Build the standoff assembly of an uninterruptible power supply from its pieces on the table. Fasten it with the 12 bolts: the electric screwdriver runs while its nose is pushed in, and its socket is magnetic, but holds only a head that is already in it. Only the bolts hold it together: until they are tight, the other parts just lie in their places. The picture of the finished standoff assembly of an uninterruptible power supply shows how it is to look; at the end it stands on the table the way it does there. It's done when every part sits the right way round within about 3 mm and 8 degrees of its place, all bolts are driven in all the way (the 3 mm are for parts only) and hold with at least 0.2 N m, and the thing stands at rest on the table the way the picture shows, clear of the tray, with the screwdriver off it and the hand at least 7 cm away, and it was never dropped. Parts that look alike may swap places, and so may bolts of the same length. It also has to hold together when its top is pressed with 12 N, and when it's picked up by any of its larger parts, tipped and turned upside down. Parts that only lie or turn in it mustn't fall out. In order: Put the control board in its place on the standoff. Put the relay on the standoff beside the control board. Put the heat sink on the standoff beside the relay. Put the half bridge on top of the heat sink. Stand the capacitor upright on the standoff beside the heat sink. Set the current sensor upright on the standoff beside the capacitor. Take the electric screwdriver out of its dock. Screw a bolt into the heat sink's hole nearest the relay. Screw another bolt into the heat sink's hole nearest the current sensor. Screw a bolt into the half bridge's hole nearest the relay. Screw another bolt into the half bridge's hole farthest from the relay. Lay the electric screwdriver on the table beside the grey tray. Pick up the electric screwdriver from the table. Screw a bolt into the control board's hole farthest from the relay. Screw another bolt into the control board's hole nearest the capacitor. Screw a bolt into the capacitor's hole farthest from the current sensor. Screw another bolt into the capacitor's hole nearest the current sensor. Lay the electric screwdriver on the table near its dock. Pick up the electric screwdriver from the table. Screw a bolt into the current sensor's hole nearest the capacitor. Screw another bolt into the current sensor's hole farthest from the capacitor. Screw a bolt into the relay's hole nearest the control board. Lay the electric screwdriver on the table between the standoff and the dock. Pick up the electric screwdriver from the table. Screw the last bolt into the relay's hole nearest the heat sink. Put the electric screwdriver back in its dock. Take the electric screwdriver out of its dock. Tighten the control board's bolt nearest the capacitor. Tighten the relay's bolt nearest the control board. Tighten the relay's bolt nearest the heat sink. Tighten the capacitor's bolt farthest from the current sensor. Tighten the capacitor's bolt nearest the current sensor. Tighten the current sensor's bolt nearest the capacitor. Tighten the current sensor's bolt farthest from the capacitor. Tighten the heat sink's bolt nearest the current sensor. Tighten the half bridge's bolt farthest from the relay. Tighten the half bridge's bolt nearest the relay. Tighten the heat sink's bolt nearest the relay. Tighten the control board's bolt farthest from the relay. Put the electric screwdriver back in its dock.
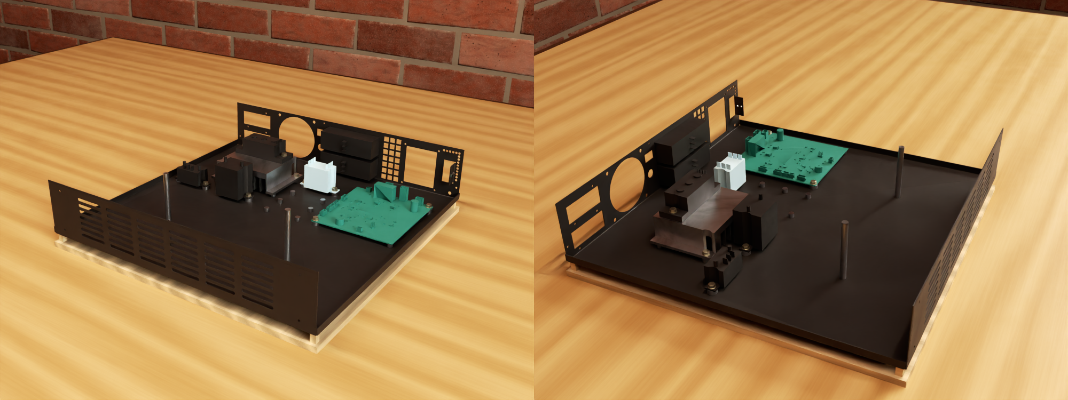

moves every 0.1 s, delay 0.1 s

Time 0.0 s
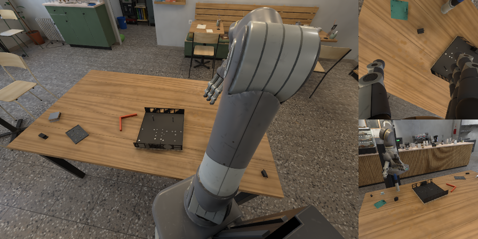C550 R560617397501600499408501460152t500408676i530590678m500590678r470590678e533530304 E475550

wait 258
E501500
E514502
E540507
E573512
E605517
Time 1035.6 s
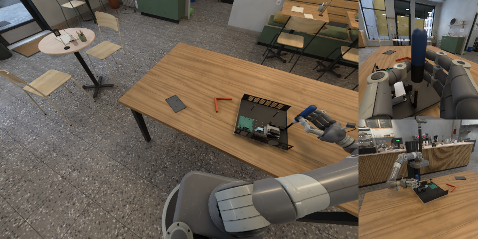C556 R670656358432495573573502568026t500474675i530523678m500523678r470522677e639607276 E512556

R500503500
R500503500
hold
hold
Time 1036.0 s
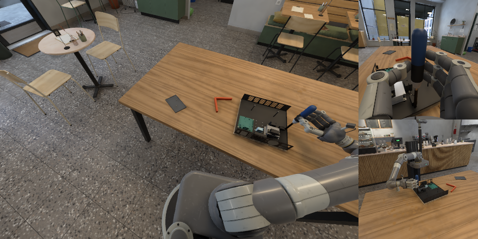C556 R671656358432495573573502568026t500474675i530523678m500523678r470522677e639608276 E512556

R500503499
hold
R500503500
hold
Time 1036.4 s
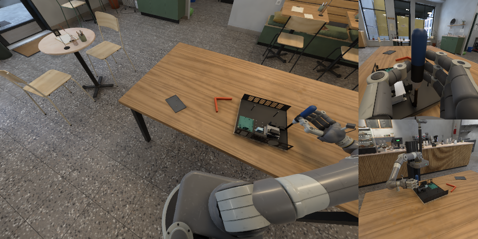C556 R671656358432495573573502568026t500474675i530523678m500523678r470522677e639608276 E512556

R500503500
Rr500487496
R500503500
hold
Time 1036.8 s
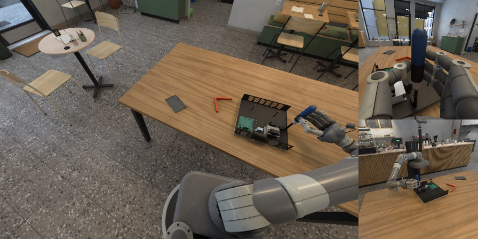C556 R671656358432495573573502568026t500474675i530523678m500523678r470522677e639608276 E512556

hold
hold
hold
R499500500
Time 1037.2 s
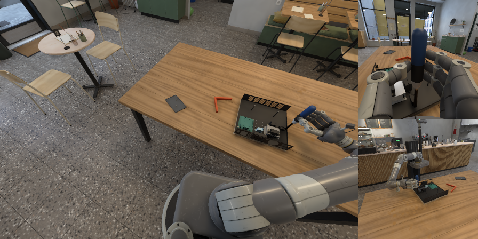C556 R671657358432495573573502568026t500474675i530523678m500523678r470522678e639608276 E512556

R499498500
hold
R500500500
hold
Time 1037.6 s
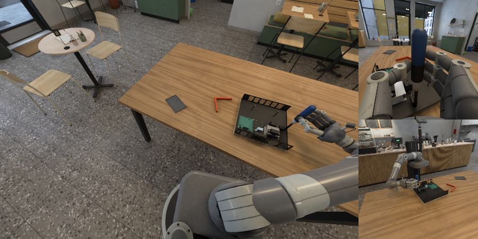C556 R670656358432495573573502568026t500474675i530523678m500523678r470522678e639607276 E512556

hold
hold
hold
hold
hold
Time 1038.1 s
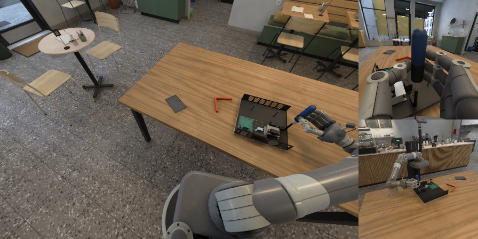C556 R670656358432495573573502568026t500474675i530523678m500523678r470522678e639607276 E512556

hold
hold
hold
hold
hold
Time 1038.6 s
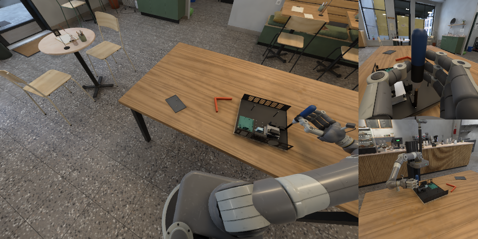C556 R670656358432495573573502568026t500474675i530523678m500523678r470522678e639607276 E512556

hold
hold
hold
hold
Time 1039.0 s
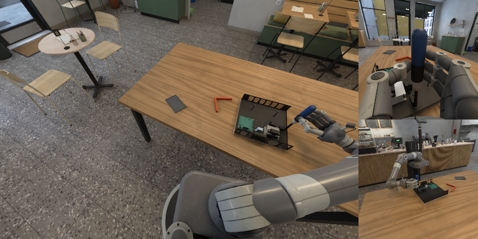C556 R670656358432495573573502568026t500474675i530523678m500523678r470522678e639607276 E512556

hold
hold
hold
Rt500523491
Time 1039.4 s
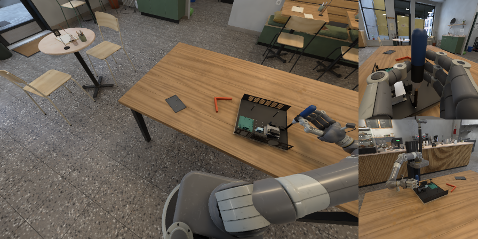C556 R670656358432495573573502568026t500474675i530523678m500523678r470522678e639607276 E512556

hold
hold
hold
hold
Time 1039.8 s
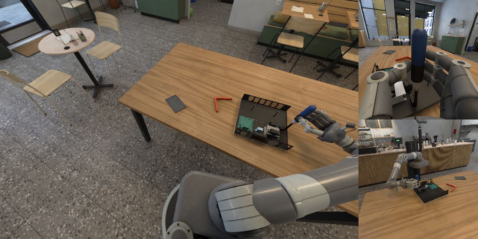C556 R670656358432495573573502568026t500474675i530523678m500523678r470522678e639607276 E512556

hold
hold
hold
hold
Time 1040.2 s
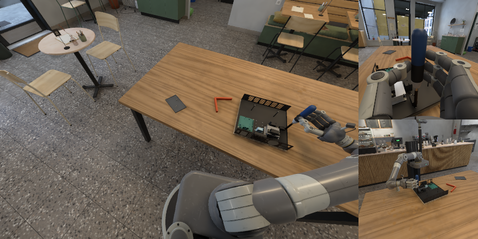C556 R670656358432495573573502568026t500474675i530523678m500523678r470522678e639607276 E512556

hold
hold
hold
hold
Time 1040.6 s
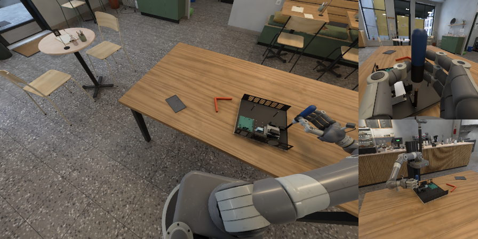C556 R670656358432495573573502568026t500474675i530523678m500523678r470522678e639607276 E512556

hold
hold
hold
hold
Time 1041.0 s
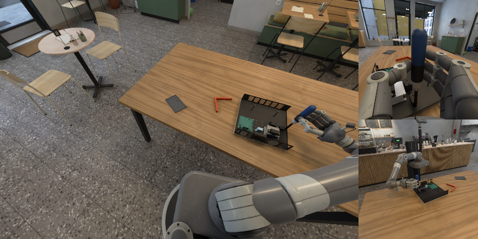C556 R670656358432495573573502568026t500474675i530523678m500523678r470522678e639607276 E512556

hold
hold
hold
hold
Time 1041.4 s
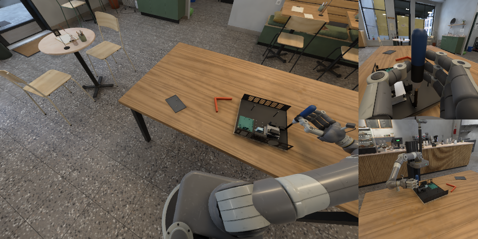C556 R670656358432495573573502568026t500474675i530523678m500523678r470522678e639607276 E512556

hold
hold
hold
hold
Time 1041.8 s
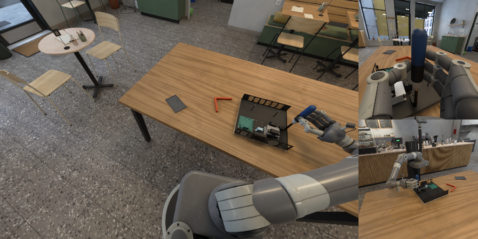C556 R670656358432495573573502568026t500474675i530523678m500523678r470522678e639607276 E512556

hold
hold
hold
hold
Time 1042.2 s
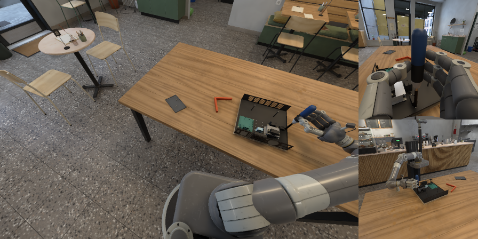C556 R670656358432495573573502568026t500474675i530523678m500523678r470522678e639607276 E512556

hold
hold
Rr500487495
R500499500
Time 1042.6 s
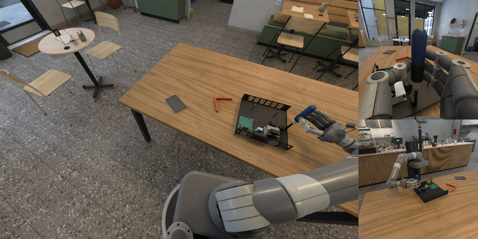C556 R670656358432495573573502568026t500474675i530523678m500523678r470522678e639607276 E512556

R500498500
R500495500
R500490500
R500483500
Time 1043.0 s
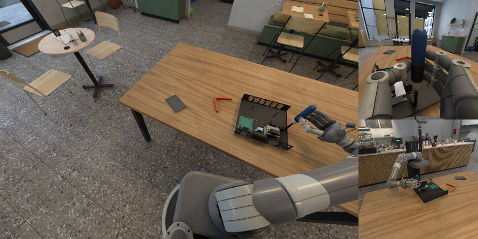C556 R670656358432495573573502568026t500474675i530523678m500523678r470522678e639607276 E512556

R501478500
R502473500
R502468499
R499465500
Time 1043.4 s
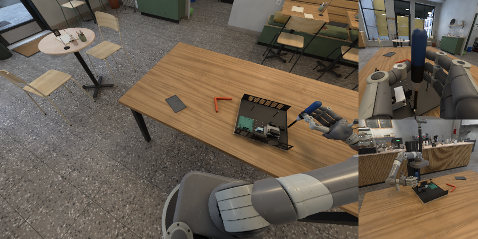C556 R671647358432495573573502568026t500474675i530523678m500523678r470522677e638601275 E512556

R496464502
R487472506500499500500
R478482510e489473507
R467493516500498500500
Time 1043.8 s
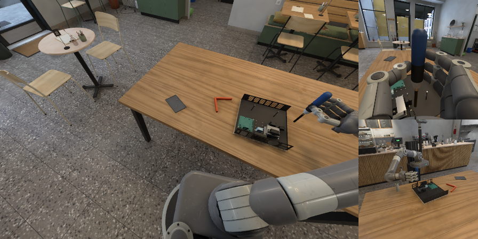C556 R669633359432495573573502569026t500474675i530523678m500523678r470522677e635590275 E512556

R459500520500497500500
R454505522500497500500
R452507522500498499500
R451507522500498499500
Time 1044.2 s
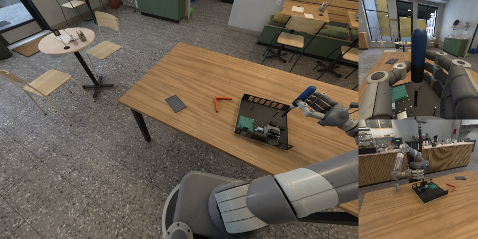C556 R649632369429495570570502571026t500474675i530523678m500523678r470522677e627576281 E512556

R452508522500497500500
R453508522499497500500e486487519
R453506522499497499500i500486495
R452505520500497499500
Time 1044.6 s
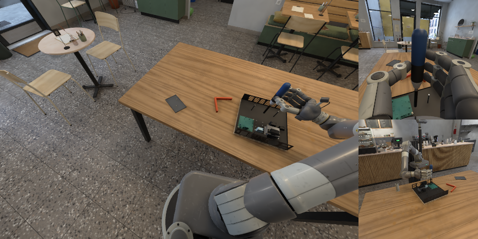C556 R628636379427496568568502573026t500474675i530523678m500523678r470522677e621570288 E512556

R451506518500497500500
R451507517500497500500
R451507516500497499500
R451508516
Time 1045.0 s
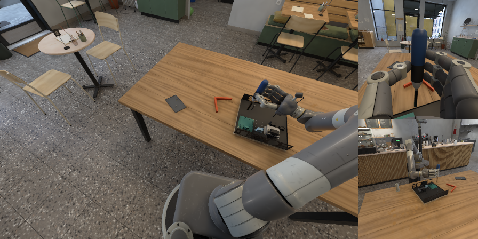C556 R609639386424496565565502576026t500474675i530523678m500523678r470522677e617567293 E512556

R451508516500498500500e484494519
R450508516499497500500
R450508516499497499500
R450506515500498500500
